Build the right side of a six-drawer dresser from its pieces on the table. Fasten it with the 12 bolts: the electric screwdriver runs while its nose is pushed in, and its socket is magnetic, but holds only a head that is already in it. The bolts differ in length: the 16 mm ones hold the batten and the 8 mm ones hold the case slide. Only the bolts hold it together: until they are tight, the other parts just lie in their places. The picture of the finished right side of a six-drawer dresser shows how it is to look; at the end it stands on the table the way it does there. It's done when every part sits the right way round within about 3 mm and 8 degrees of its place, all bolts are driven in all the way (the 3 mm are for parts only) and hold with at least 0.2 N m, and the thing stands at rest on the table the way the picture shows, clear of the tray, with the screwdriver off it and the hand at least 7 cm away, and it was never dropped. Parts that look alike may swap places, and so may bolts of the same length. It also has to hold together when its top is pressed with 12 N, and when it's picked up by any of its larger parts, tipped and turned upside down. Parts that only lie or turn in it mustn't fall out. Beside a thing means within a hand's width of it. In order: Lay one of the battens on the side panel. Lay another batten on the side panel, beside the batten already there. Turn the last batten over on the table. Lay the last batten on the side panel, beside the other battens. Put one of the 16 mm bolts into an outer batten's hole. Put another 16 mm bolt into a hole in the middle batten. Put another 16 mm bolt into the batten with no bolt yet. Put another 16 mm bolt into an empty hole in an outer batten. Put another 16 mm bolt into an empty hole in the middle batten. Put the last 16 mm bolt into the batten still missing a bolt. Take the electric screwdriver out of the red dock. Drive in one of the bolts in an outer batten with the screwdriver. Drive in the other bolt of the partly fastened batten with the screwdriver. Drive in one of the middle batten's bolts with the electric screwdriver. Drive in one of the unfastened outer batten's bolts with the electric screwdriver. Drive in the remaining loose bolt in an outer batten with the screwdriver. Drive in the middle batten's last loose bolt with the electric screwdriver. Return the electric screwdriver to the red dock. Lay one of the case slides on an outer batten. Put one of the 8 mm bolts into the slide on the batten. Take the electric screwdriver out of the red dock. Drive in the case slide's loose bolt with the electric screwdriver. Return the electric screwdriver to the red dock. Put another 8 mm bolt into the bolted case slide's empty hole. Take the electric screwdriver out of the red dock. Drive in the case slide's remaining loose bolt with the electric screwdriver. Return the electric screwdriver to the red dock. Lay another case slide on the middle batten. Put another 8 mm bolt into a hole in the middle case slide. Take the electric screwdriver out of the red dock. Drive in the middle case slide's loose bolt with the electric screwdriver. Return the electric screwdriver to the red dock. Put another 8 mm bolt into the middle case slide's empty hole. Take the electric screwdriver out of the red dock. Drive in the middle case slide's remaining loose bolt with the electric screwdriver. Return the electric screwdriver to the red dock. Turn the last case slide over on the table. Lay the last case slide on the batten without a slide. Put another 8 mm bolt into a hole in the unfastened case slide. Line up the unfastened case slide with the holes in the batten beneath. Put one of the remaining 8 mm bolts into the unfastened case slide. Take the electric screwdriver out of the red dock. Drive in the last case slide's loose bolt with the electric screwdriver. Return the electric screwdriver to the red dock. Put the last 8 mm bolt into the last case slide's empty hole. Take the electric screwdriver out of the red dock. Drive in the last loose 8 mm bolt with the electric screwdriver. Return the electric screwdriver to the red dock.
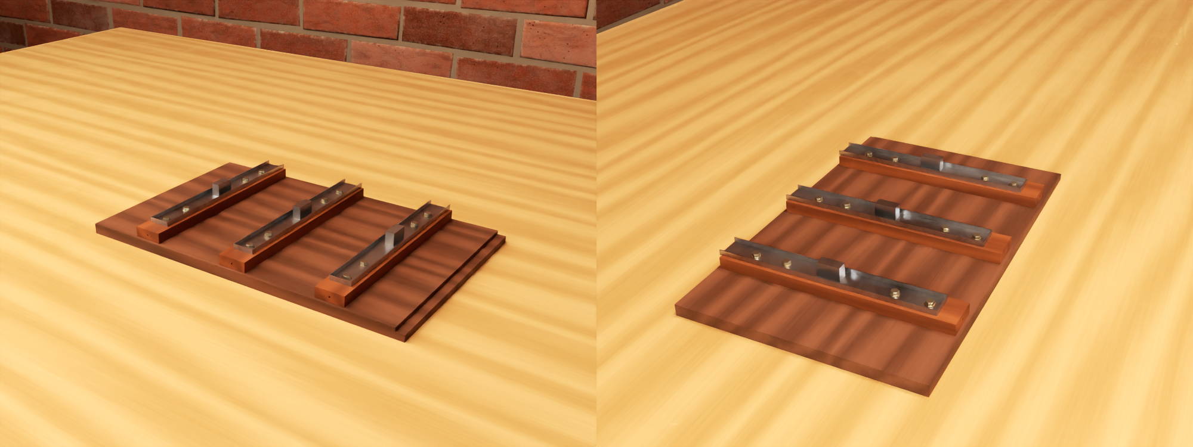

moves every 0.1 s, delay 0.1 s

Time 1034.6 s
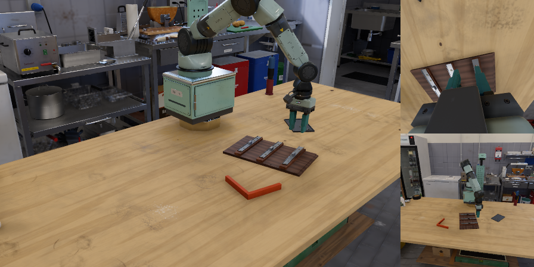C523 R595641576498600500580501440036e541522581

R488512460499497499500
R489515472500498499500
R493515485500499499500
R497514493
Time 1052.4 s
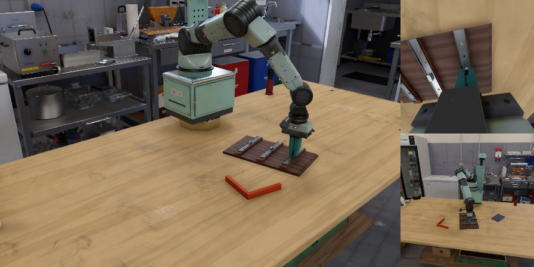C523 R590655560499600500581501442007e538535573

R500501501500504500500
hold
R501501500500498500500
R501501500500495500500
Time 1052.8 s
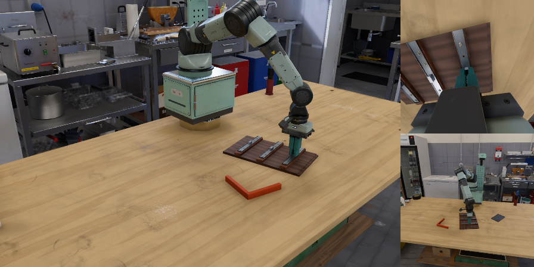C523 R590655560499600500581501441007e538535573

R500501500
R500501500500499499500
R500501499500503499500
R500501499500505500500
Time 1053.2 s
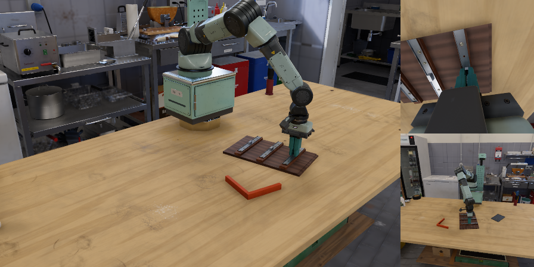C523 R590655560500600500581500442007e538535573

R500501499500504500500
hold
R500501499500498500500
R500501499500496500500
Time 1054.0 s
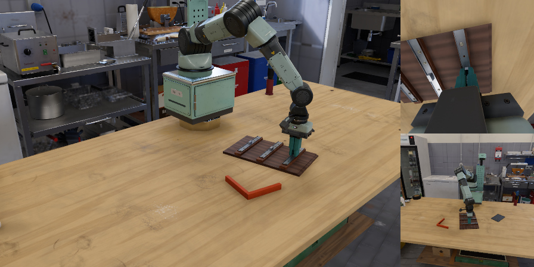C523 R590655560499600501581501442007e538535573

hold
R500501500500500500500
hold
hold
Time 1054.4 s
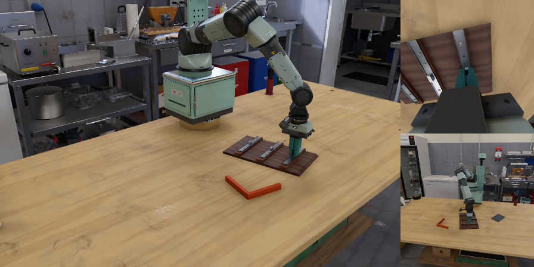C523 R590655560499600501581501441007e538535573

hold
hold
hold
hold
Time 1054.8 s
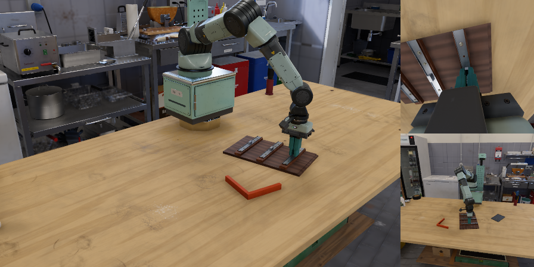C523 R590655560499600501581501441007e538535573

R500500500500500500515
R500500500500500500503
hold
hold
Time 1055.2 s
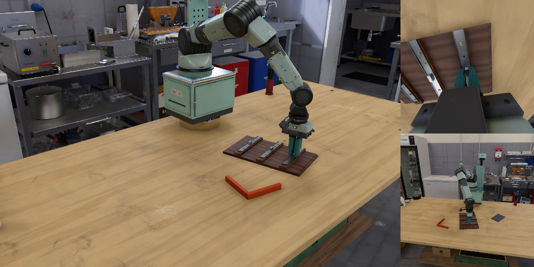C523 R590655560499600501581501441010e538535573

R499499499
R499498499
R500498500500500500520
R500498500
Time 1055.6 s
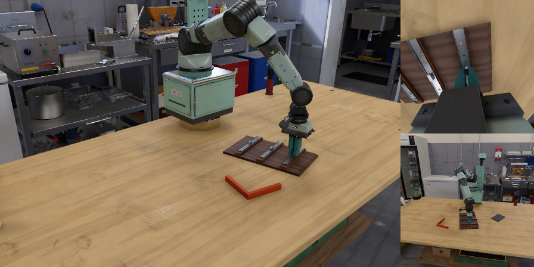C523 R590655559500600501581501441010e538535573

R500499500
hold
hold
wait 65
R501493500
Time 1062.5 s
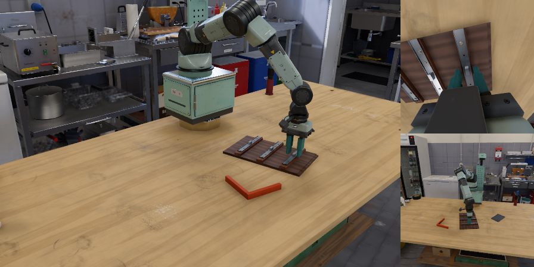C523 R590655559499600501581501441030e538535573

R502485502500500500496
R505481514500501500500
R509481529500503501500
R514485540499503502507
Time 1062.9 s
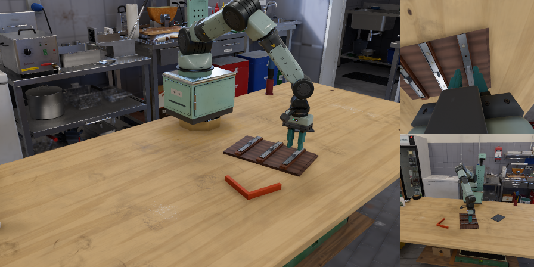C523 R592647566499600500580501439026e539528577

R515492544499503502500
R515496548500504502500
R513498548499504502500
R513499546499504502500
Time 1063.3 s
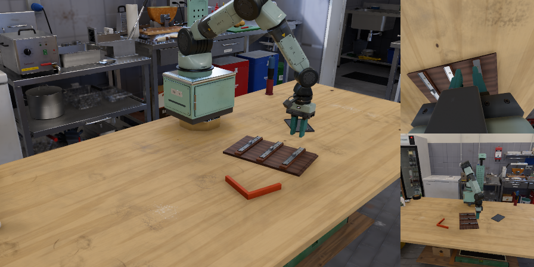C523 R598645586496600499576502435026e550522588

R514499546499504502500
R514499546499505502500
R513500546498505501500
R514501548498504501500
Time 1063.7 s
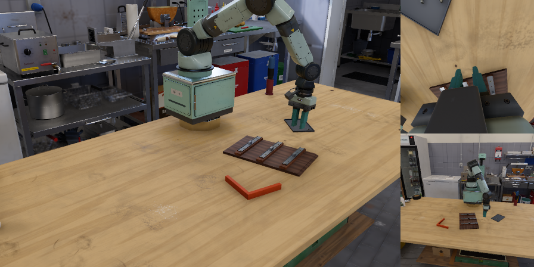C523 R604644606494600497571502430026e561520601

R514503546498504501500e522503529
R514506547498504501500
R512508545498504501500
R511512540498504501500
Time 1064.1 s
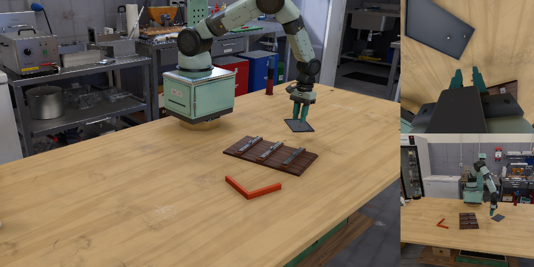C523 R610647626492599494567501426026e570522615

R510516534498503501500
R508517525499502500500
R505517513
R503514505500501500500
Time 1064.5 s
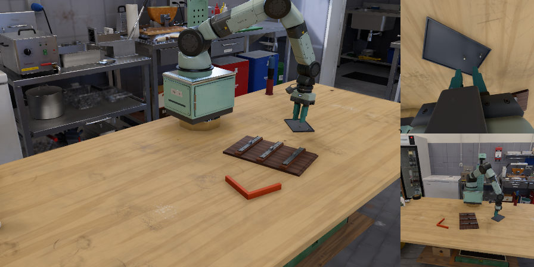C523 R613654637491599493564500423026e577528623

R501510502
R500506501
hold
hold
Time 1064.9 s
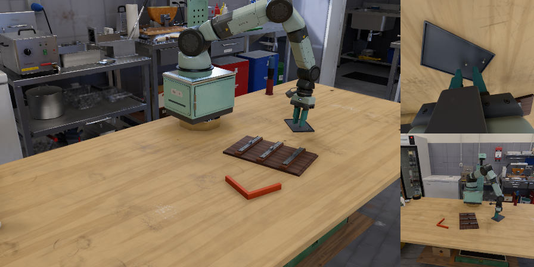C523 R614657638491599493564500423026e578530624

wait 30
R500501500499500500486
R500503500499499500500
R501506501500498500500
R501507500
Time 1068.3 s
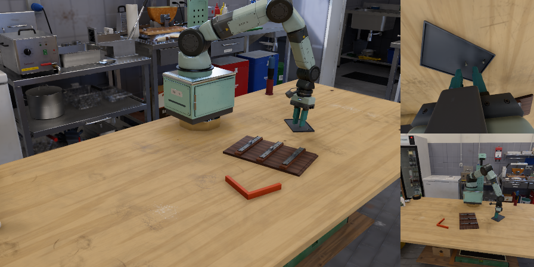C523 R614658638491599492564500424013e579531625

R501508500
hold
hold
R500500500
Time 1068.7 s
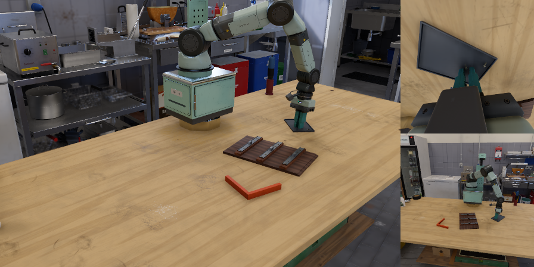C523 R614660638491599492565500424012e580533625

hold
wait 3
R499500501
hold
hold
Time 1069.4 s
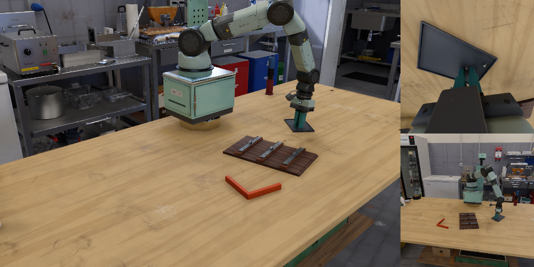C523 R614660638491599492565500424012e580533625

hold
hold
hold
R500499499
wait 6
R500500500500500500496
hold
R500500500500500500496
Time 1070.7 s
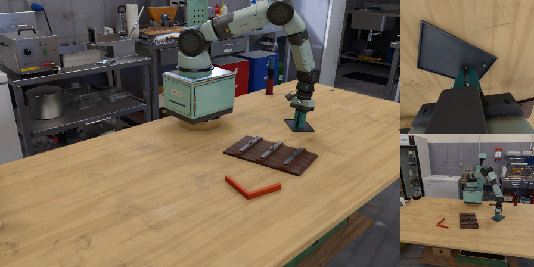C523 R614660638491599492565500424012e580532625

R500500500500500500497
R500500500500500500497
hold
hold
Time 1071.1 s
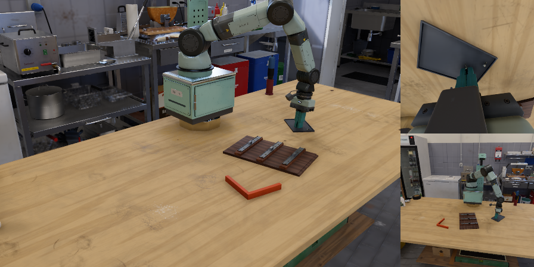C523 R614660638491599492565500424005e580532625

R500500500500500500504
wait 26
R500495499
R500486497499500501500
R498479488494500503500
R495477472487499506500
